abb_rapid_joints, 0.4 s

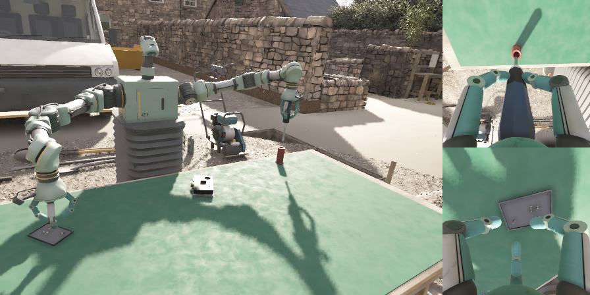R joints 84 49 -87 54 -125 104 -23, 583 -481 62, 0 0 -100, -100 9 0, 53, tips 0 -36 138, 29 17 136, -29 17 136. L joints 141 75 -126 65 -136 137 -127, 386 652 276, 0 0 -100, 47 -88 0, 26, tips 0 19 143, 18 -11 144, -20 -12 145. Torso joints 282. Base. Camera 1522 -455 650, -80 49 -35, 50 86 7
T_ROB_R: MoveAbsJ [83.8,49.2,-86.8,53.7,-125.0,103.9,-23.2], vmax, fine, tool0;
T_ROB_R: g_MoveTo 53.4;
T_ROB_R: Set_thumb [0.0,-36.3,138.4];
T_ROB_R: Set_index [29.4,17.0,136.0];
T_ROB_R: Set_middle [-29.3,16.9,136.0];
T_ROB_L: MoveAbsJ [141.2,74.5,-126.2,64.8,-136.3,136.5,-126.5], vmax, fine, tool0;
T_ROB_L: g_MoveTo 26.3;
T_ROB_L: Set_thumb [0.0,19.1,143.5];
T_ROB_L: Set_index [18.1,-10.5,144.3];
T_ROB_L: Set_middle [-19.9,-12.4,145.4];
Set_torso [281.5];
Set_base [0.0,0.0,0.0];

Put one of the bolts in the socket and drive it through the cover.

T_ROB_R: MoveAbsJ [82.0,48.7,-85.6,55.8,-125.8,103.2,-13.3], vmax, fine, tool0;
T_ROB_R: g_MoveTo 37.3;
T_ROB_R: Set_thumb [0.0,-26.3,132.3];
T_ROB_R: Set_index [23.4,13.4,132.8];
T_ROB_R: Set_middle [-22.7,13.2,132.1];
T_ROB_L: MoveAbsJ [141.4,74.4,-126.3,64.8,-136.4,136.8,-126.6], vmax, fine, tool0;
T_ROB_L: g_MoveTo 11.8;
T_ROB_L: Set_thumb [0.0,-4.7,128.6];
T_ROB_L: Set_index [-16.9,6.7,117.3];
T_ROB_L: Set_middle [17.8,6.0,115.4];
Set_base [0.0,0.1,0.0];
